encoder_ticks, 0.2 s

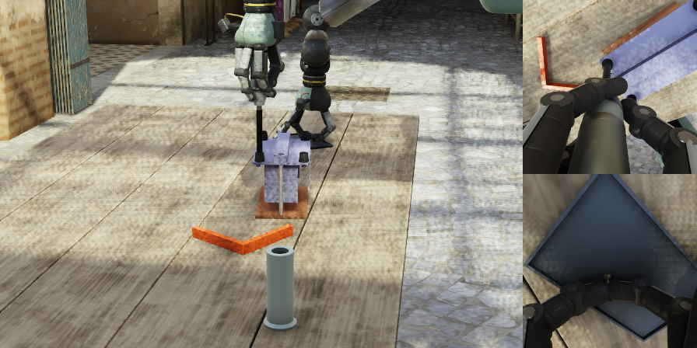R joints 52 58 -82 69 -57 -10 106, 494 -485 5, 4 -2 -100, 98 -17 4, 0, tips 0 -8 128, 23 90 139, 0 4 130, -23 97 134. L joints 99 23 -107 100 -76 6 -134, 509 93 252, -1 1 -100, -50 -87 -1, 24, tips 0 16 144, 23 5 142, 0 -25 148, -23 6 142. Torso joints 832. Camera 193 1647 568, 19 -94 -29, -98 -20 -1
2639,2707,1119,2830,1395,1931,3255,0,0,-8,128,23,90,139,0,4,130,-23,97,134,3177,2312,830,3187,1186,2118,528,24,0,16,144,23,5,142,0,-25,148,-23,6,142,832

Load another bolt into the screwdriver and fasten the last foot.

2640,2703,1119,2823,1391,1934,3254,0,0,-6,127,23,94,135,0,0,127,-23,95,136,3173,2310,826,3185,1188,2111,528,9,0,-4,134,23,7,142,0,-4,142,-23,8,141,832
